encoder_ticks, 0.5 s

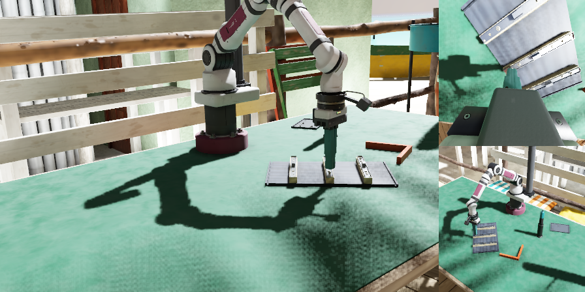R joints 3 48 86 -13 53 155, 466 -21 51, 0 0 -100, -14 99 0, 0. Camera 1165 -851 396, -78 56 -26, 60 80 -5
2080,2596,3025,1894,2654,3810,0

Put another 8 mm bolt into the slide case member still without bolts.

1979,2581,3003,1897,2675,3547,15
